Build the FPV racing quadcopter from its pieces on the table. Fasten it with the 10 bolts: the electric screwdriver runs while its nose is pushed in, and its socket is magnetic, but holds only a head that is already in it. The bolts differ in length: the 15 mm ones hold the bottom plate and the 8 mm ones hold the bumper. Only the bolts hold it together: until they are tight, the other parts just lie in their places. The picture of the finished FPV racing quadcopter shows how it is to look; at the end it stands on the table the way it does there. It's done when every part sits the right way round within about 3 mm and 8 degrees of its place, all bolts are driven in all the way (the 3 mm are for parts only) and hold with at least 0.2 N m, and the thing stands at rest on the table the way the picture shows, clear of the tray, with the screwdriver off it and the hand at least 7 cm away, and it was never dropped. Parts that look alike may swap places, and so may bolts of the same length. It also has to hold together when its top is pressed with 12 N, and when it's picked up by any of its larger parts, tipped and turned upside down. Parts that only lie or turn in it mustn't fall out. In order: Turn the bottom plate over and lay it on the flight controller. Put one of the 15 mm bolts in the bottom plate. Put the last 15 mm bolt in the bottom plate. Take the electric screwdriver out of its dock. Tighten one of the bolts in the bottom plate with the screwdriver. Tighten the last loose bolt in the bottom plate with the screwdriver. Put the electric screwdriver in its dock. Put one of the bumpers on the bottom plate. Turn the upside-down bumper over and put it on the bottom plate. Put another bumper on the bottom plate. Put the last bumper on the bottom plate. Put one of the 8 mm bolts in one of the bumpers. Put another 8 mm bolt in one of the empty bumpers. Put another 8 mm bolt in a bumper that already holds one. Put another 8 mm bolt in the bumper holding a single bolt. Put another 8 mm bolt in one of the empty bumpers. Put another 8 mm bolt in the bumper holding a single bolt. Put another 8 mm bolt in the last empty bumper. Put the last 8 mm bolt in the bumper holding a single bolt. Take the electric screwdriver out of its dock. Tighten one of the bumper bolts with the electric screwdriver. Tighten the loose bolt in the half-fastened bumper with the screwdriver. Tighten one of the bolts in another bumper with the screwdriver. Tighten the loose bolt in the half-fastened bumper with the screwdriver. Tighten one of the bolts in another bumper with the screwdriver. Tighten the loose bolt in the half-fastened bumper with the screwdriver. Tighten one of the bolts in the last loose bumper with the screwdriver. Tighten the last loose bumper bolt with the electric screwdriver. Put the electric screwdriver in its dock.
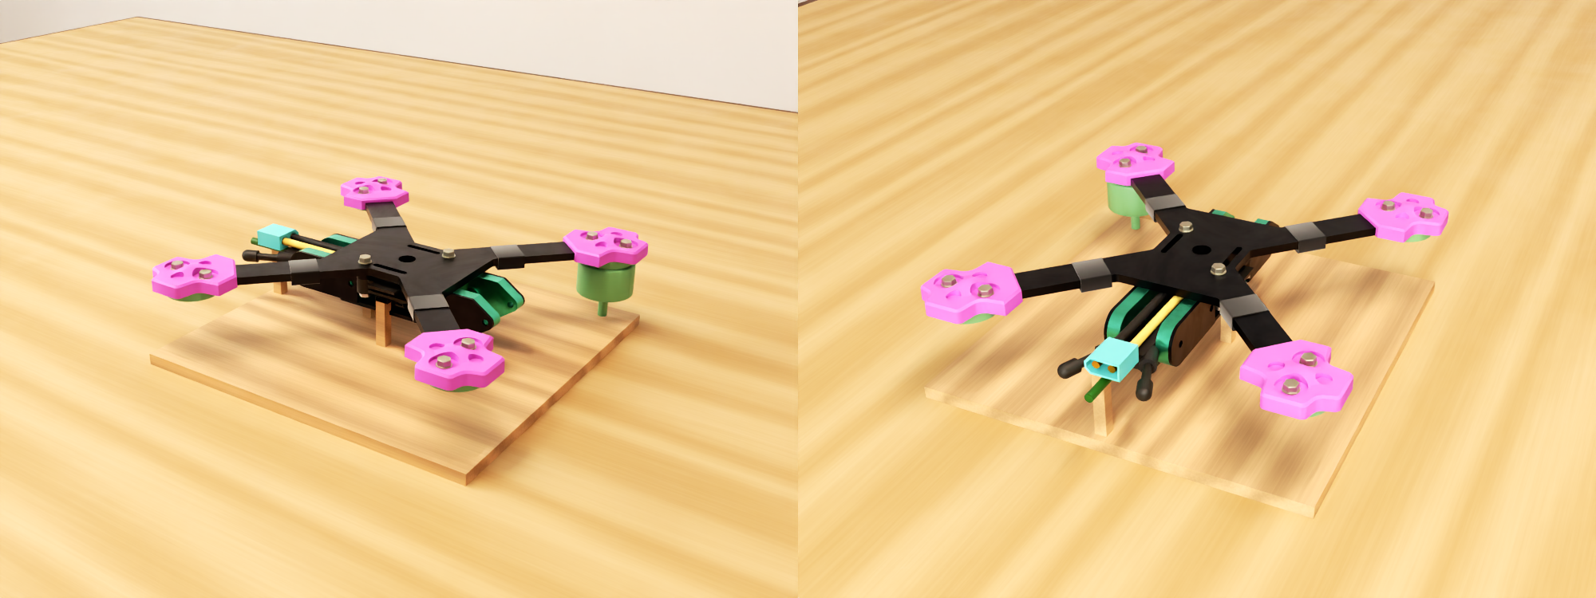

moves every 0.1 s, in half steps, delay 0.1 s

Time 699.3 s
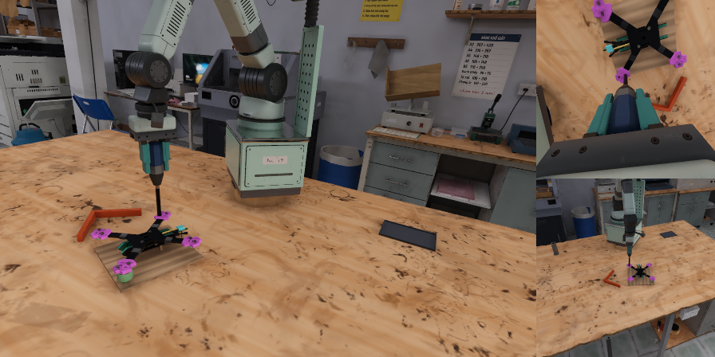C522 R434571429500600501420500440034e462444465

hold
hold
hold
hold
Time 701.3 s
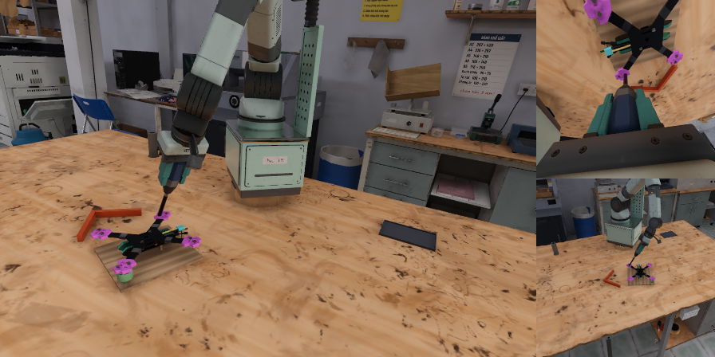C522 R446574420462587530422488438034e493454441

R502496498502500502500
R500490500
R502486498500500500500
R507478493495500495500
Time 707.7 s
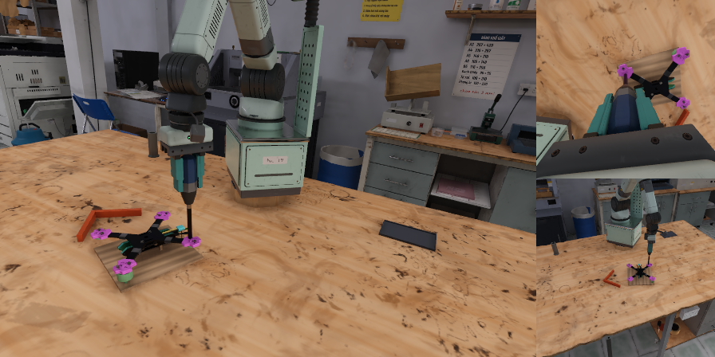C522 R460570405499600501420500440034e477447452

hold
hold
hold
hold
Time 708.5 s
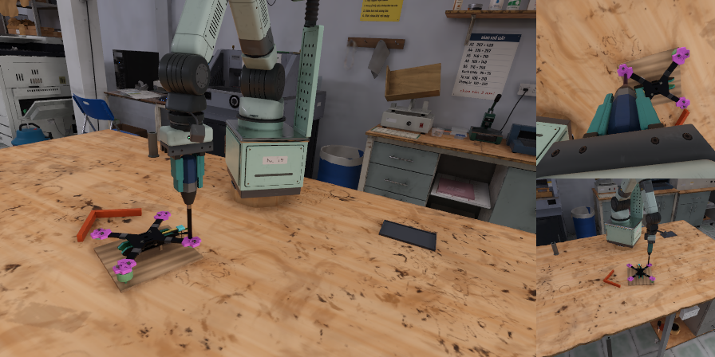C522 R460570405499600501420500440034e477447452

R500508500
hold
hold
R502506500
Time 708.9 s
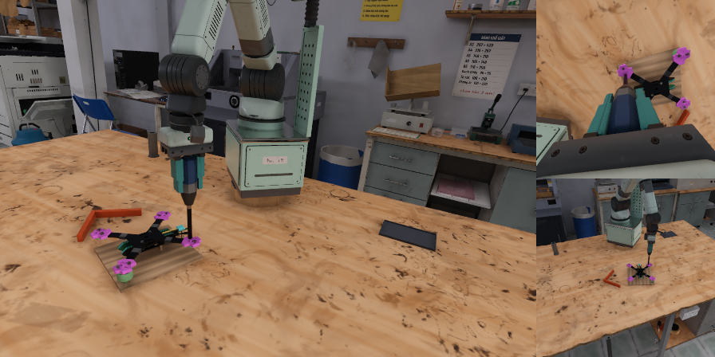C522 R460571405499600501420500440034e477447452

hold
hold
hold
R500506500
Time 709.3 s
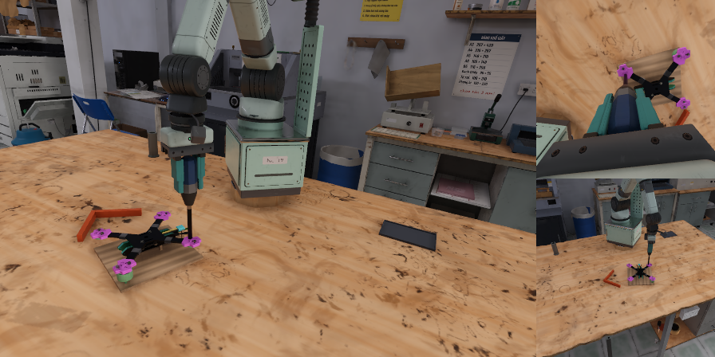C522 R460571405499600501420500440034e477447452

R502508500
hold
R500506500
R500506500
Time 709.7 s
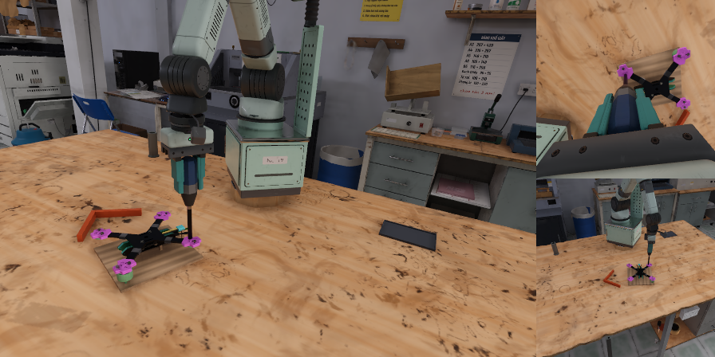C522 R460571405499600501420499440034e478447451

hold
hold
hold
hold
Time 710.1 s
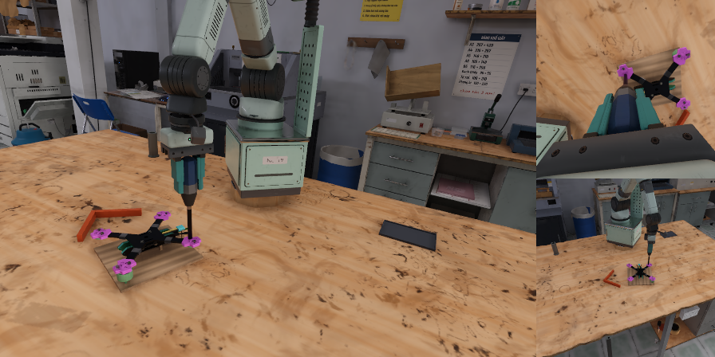C522 R460571405499600501421500439034e477447452

hold
hold
hold
hold
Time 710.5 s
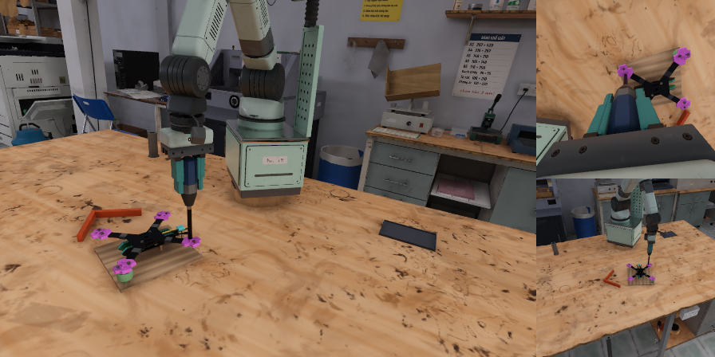C522 R460571405499600501420500440034e477447452

hold
hold
hold
hold
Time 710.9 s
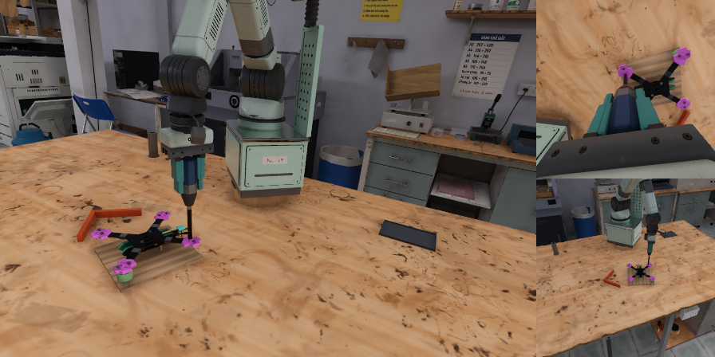C522 R460571405499600501420500440034e477447452

hold
hold
hold
hold
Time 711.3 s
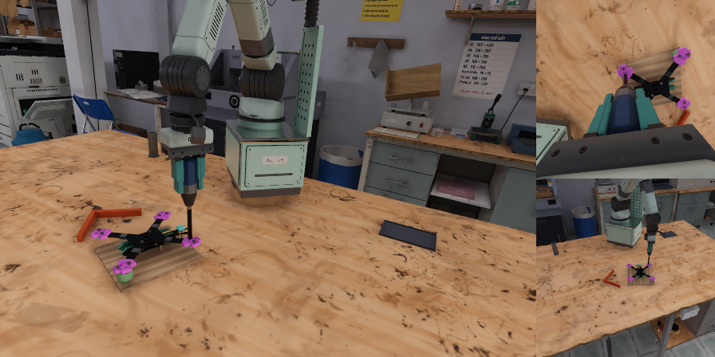C522 R460571405499600501420500440034e477447452

hold
hold
hold
hold
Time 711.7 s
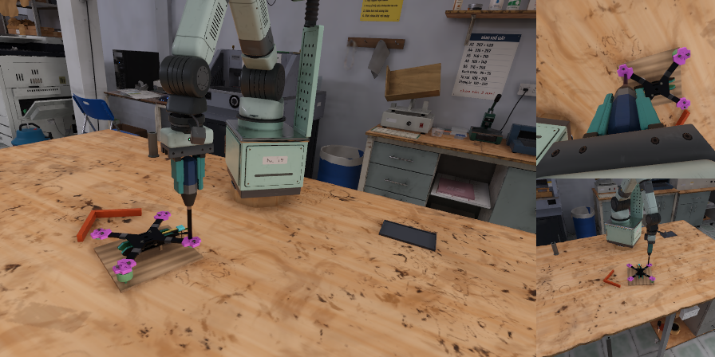C522 R460571405499600501420500440034e477447452

hold
hold
hold
hold
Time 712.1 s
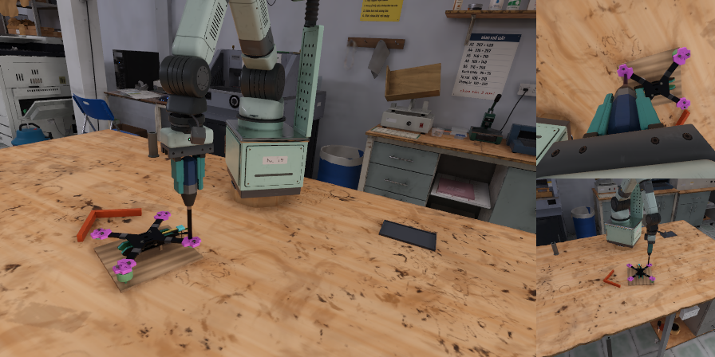C522 R460571405499600501420500440034e477447452

hold
hold
hold
hold
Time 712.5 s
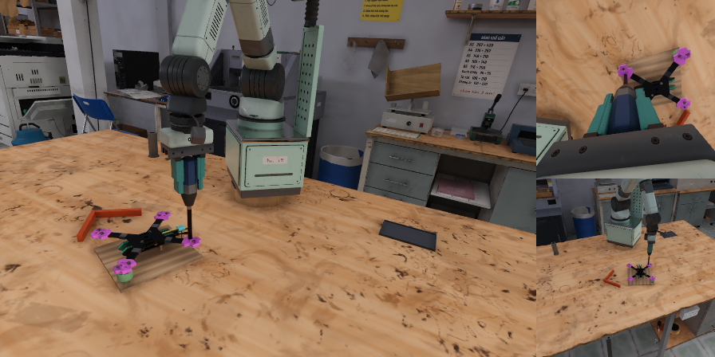C522 R460571405499600501420500440034e477447452

hold
hold
hold
hold
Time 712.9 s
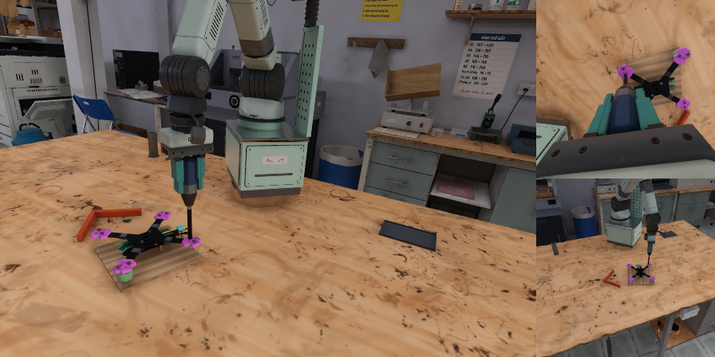C522 R460571405499600501420500440034e477447452

hold
hold
hold
R500506500
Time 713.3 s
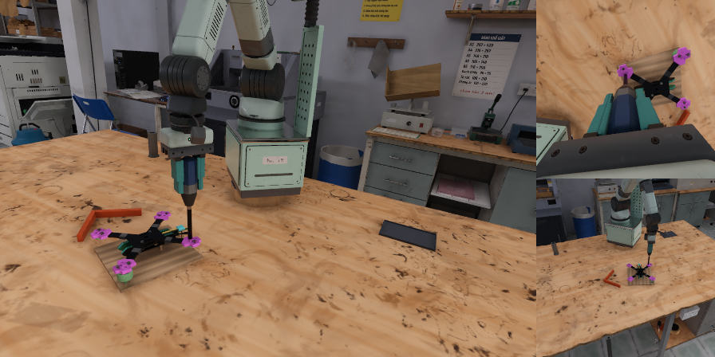C522 R460571405499600501420500440034e477447452

R496504501497500495500
R491504504496500491500
R483506507493500483500
R476508511491500477500
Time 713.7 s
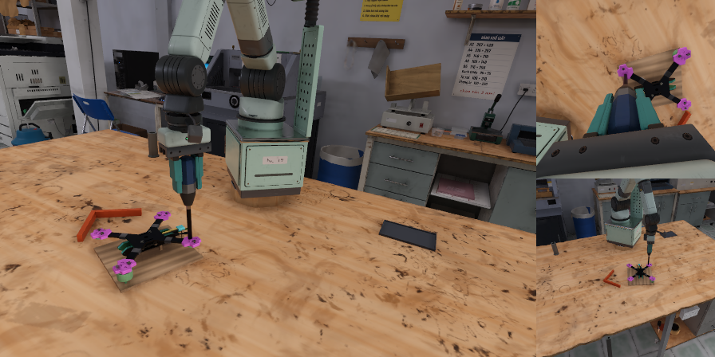C522 R459571405502600500420502440034e475447453

R472508512491502473500
R469508510491502473500
R470508512491500473500
R469510510491500473500
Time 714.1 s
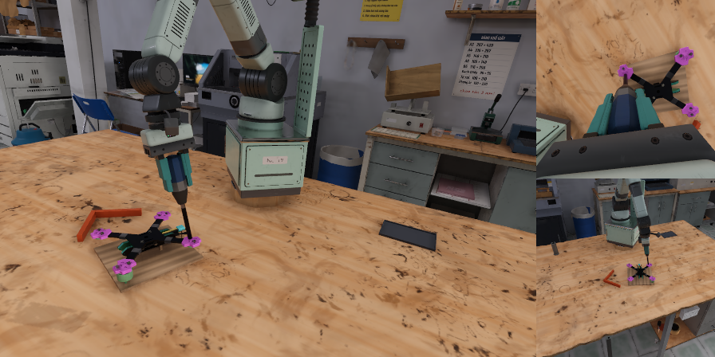C522 R453572407520598493421512440034e459449458

R471512510491500475500
R473512509489500476500
R481510508490500482500
R487506507493500485500
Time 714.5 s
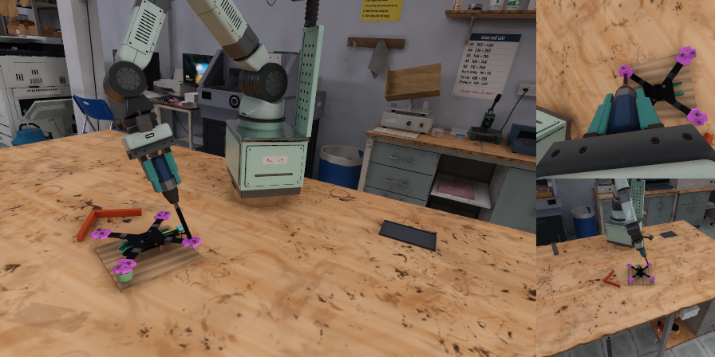C522 R447573409539591487425523439034e444455464

R495502503
R498498500
R500490500
R500484500
